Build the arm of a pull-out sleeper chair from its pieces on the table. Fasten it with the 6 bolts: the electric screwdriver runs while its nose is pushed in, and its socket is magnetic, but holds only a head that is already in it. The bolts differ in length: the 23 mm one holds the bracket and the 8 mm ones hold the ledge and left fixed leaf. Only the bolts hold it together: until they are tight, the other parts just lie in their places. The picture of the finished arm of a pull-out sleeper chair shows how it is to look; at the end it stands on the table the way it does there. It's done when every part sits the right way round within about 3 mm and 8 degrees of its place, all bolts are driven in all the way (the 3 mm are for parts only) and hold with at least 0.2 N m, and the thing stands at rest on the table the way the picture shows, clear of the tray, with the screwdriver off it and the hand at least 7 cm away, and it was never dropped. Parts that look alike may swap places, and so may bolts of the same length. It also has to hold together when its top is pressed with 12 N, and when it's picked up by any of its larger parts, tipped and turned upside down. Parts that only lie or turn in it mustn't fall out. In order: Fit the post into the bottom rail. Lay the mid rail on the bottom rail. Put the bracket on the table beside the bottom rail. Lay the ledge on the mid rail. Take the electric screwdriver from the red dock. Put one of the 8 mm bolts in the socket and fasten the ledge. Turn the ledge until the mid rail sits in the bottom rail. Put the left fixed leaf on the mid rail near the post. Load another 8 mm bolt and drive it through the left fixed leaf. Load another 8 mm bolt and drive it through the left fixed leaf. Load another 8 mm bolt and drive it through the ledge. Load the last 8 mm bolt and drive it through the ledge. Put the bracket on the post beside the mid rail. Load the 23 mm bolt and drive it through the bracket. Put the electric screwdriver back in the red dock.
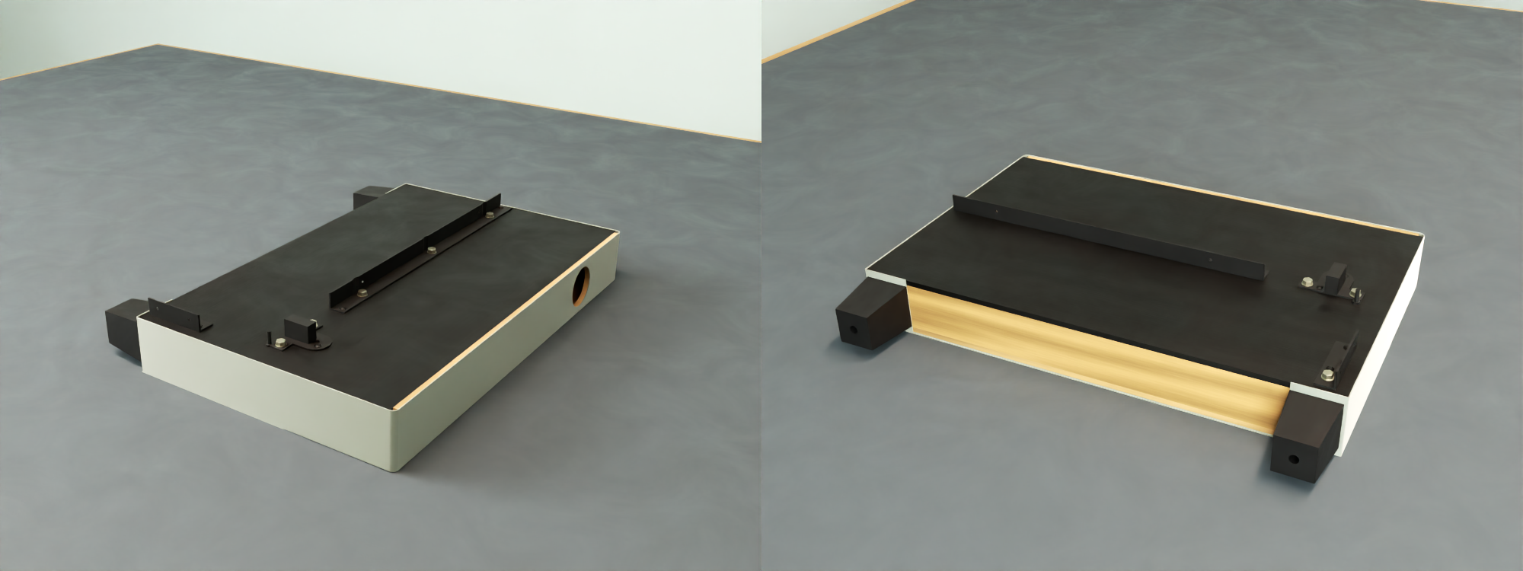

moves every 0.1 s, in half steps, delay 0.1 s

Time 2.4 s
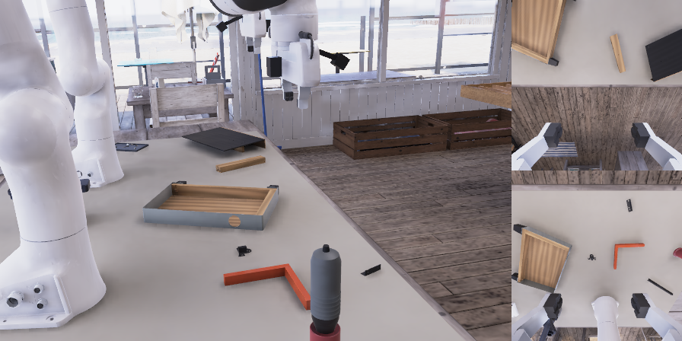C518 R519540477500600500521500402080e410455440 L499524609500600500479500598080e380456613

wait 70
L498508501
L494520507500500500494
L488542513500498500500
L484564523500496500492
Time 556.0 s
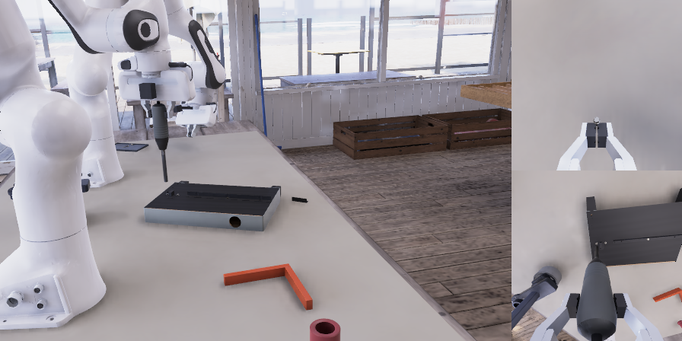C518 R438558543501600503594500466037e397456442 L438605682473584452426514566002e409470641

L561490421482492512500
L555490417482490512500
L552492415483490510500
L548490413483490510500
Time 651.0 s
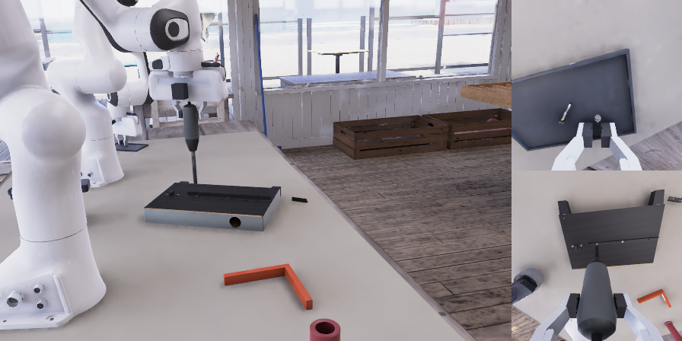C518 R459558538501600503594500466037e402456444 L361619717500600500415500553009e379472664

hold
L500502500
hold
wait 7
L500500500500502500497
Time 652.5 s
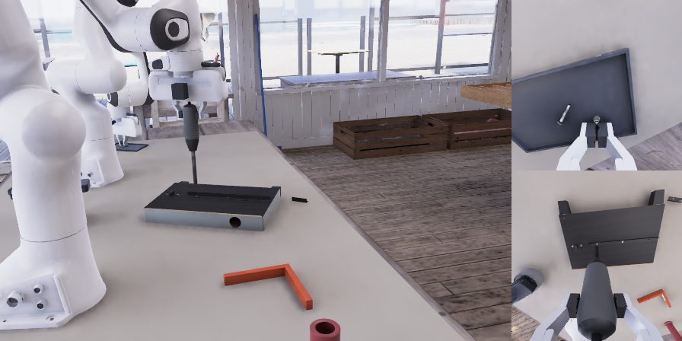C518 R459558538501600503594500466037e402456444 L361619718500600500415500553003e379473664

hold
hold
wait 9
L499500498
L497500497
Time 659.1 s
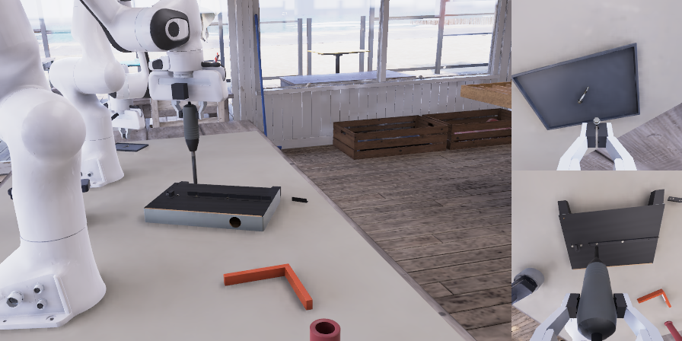C518 R459558538501600503594500466037e402456444 L365612717500600497414501551002e382468656

L603492493481492503500
L602494492481492501500
L600494492481492501500
L600494490481492501500
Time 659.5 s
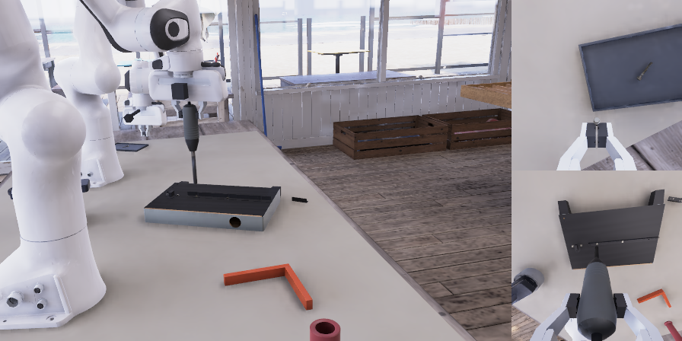C518 R459558538501600503594500466037e402456444 L386610715498599484411505546002e390468653

L599492485481494501500
L596492480481494501500
L594492475481492501500
L593492469481492501500
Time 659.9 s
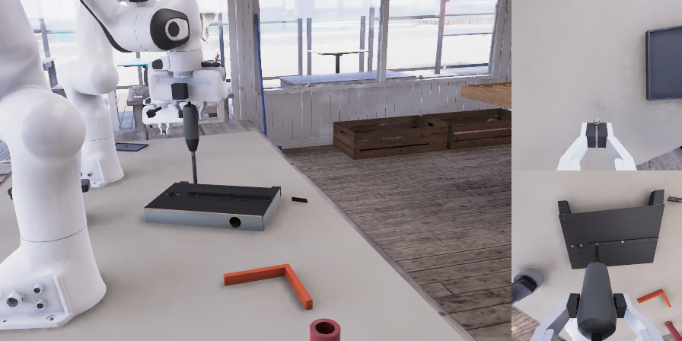C518 R459558538501600503594500466037e402456444 L409609712498595469408510538002e396469652

L592492465483492502500
L591492460483492502500
L589492455481492501500
L586492451482492499500
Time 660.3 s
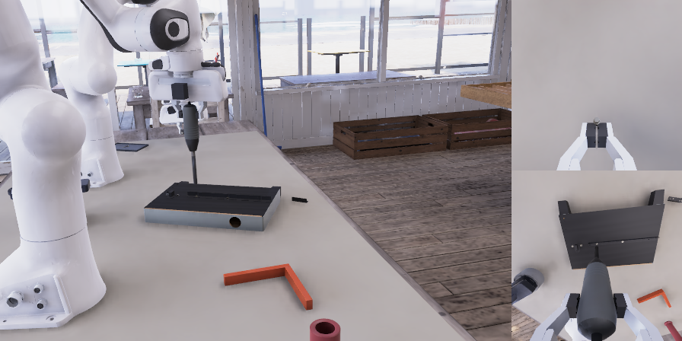C518 R459558538501600503594500466037e402456444 L426607706498591459406512532002e402471652

L585492446482492499500
L584490442481492501500
L583492439483492502500
L579494436483492502500
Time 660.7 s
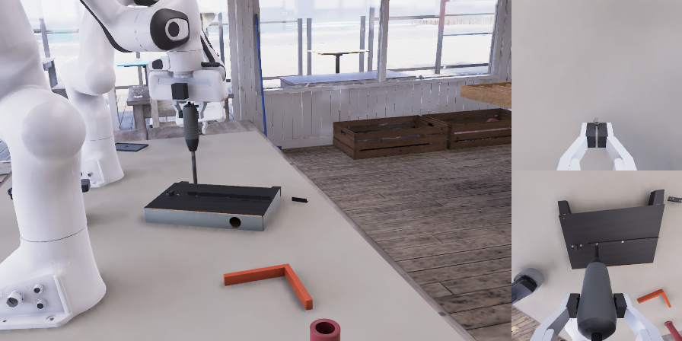C518 R459558538501600503594500466037e402456444 L447605693500584446404515524002e407473650

L574494433481492501500
L571492430482492499500
L568490425484492500500
L562492423483492502500
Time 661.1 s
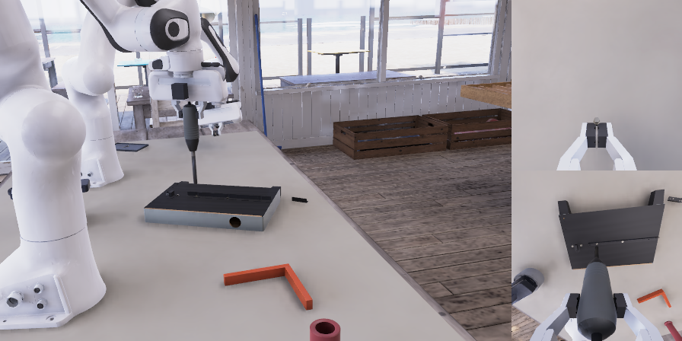C518 R459558538501600503594500466037e402456444 L463603679502577436403516516002e411475649

L559492420483492502500
L555492417484492500500
L551492416484492500500
L548494413483492502500
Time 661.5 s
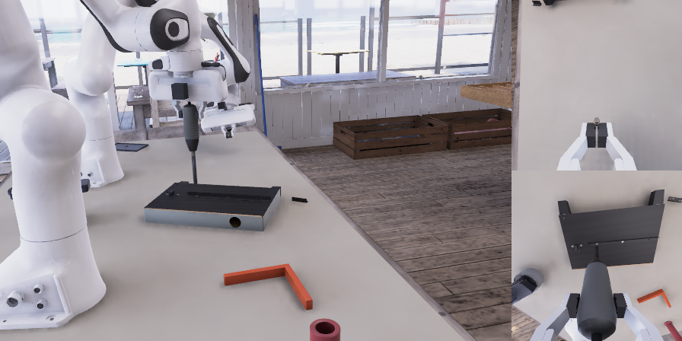C518 R459558538501600503594500466037e402456444 L476602662505568427402516509002e415476646

L543494410483492502500
L539492407483492502500
L536492406484492500500
L534492405484492500500
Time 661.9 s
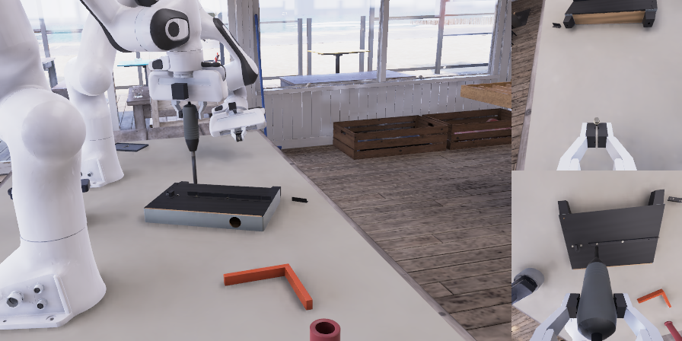C518 R459558538501600503594500466037e402456444 L485600643508559420401515501002e417476643

L529492406483492502500
L525494405485492502500
L520494404485492502500
L516494403483492502500
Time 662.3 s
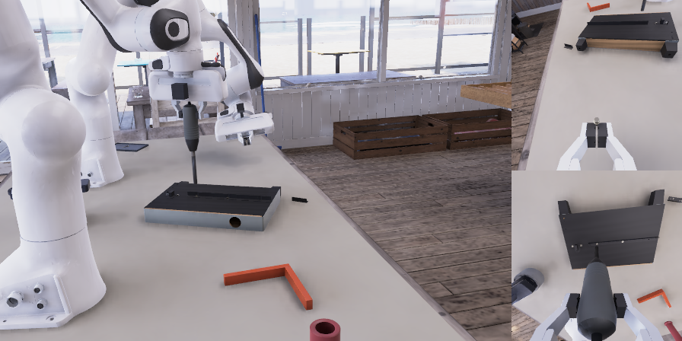C518 R459558538501600503594500466037e402456444 L492598623512550414401513494002e420477639

L512494402483492502500
L506496400485492502500
L500494401485492500500
L497492402485492500500
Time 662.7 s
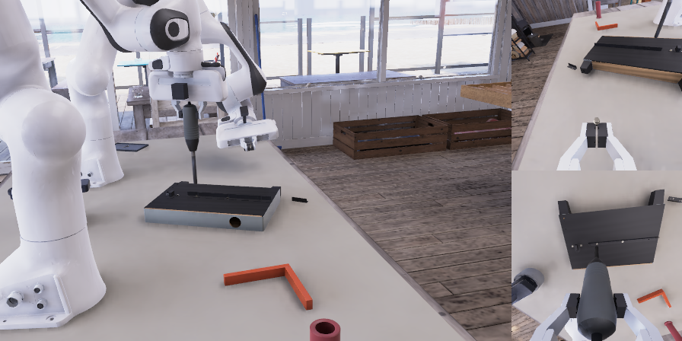C518 R459558538501600503594500466037e402456444 L494597604515540410401511488002e422477635

R506492502 L493492403485492502500
R516486502500502500500 L490494400485494502500
R534474505500504500500 L487494401485494502500
R550462507500506500500 L484492398485492502500
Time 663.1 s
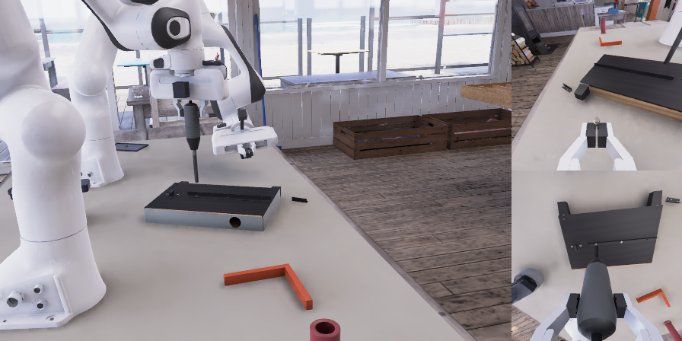C518 R460556538501600503594500465037e402456445 L493596580521529407402508481002e424477630

R566450509500510500500 L482492398485492502500
R574446511500512500500 L481492400485494500500
R575444512500510500500 L483492402485494500500
R572444509500510500500 L484492405485494502500
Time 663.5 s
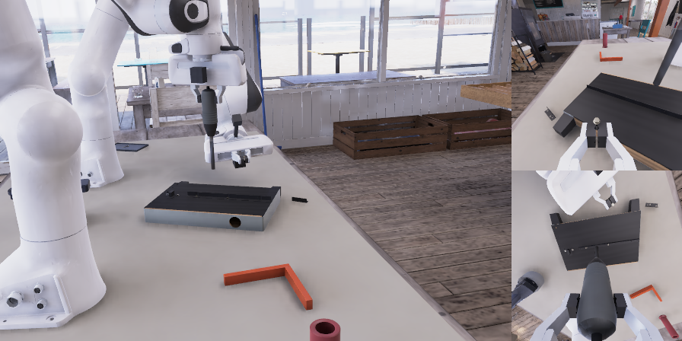C518 R473547540501600503591500460037e407456447 L490594559525519405403504475002e426478625

R562452506500508500500 L486494422487494503500
R548470507500506500500 L491496448491496502500
R529492506500504500500 L497498474
R514510502 L501498490498500499500
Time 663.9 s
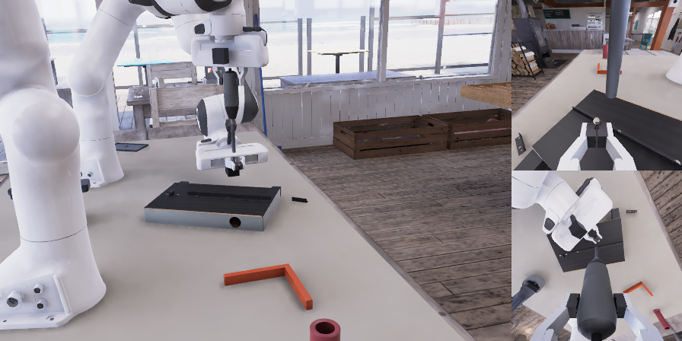C518 R486538542500600502589501454037e413456450 L487593543529511405404500471002e429480621

R504516499
R500514500
hold
hold
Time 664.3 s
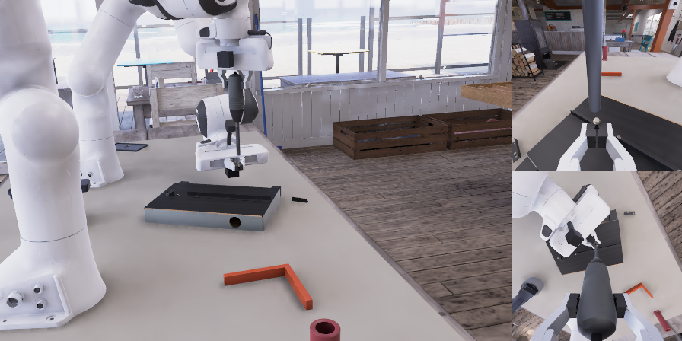C518 R488541542501600502589501453037e415456451 L487592541529510405404500471002e429481621

hold
R500498500
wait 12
R501500498
R501504496
R501508496
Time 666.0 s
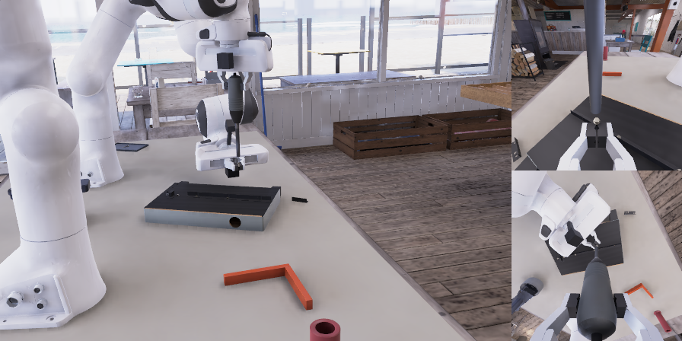C518 R487542542501600502589501454037e415456451 L487593541529511405404500471002e429481621

R501508498
R501508498
R500508500 L498498499
R500508500
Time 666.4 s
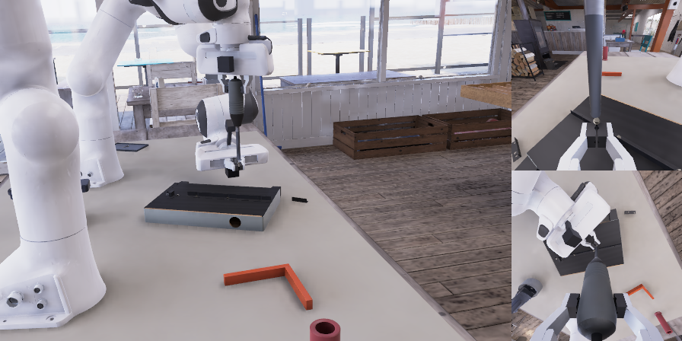C518 R488544542501600503589501454037e415456451 L487593541529511405404500471002e429481621

R498506499
R498504499
R500504500
R500504500
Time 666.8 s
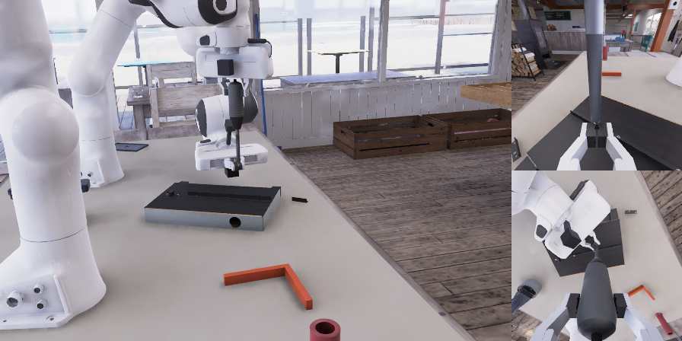C518 R487545542501600503589501454037e416457451 L487592541529511405404500471002e429480621

R500504500
R500504500
R500506500
hold
hold
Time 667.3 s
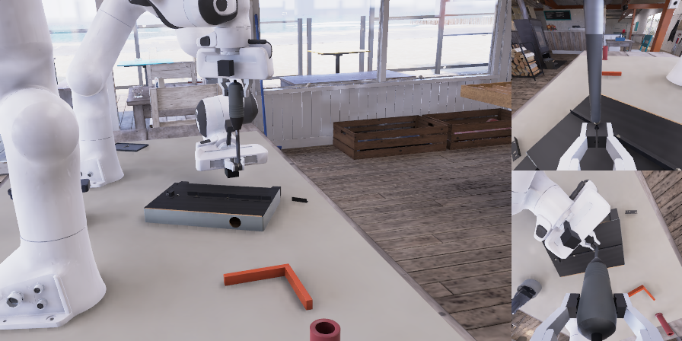C518 R488546542500600502589501454037e416457451 L487593541529511405404500471002e429481621

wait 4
R500500500
R498494499 L500498500
hold
hold
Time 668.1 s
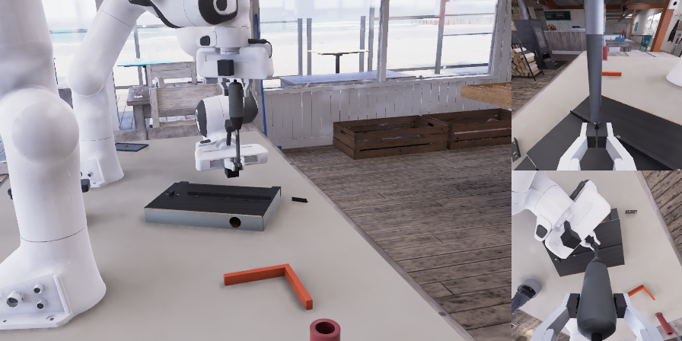C518 R488545542500600502589501454037e416457451 L487593541529511405404500471002e429481621

hold
R500500500
R500502500
R500506500501500498500
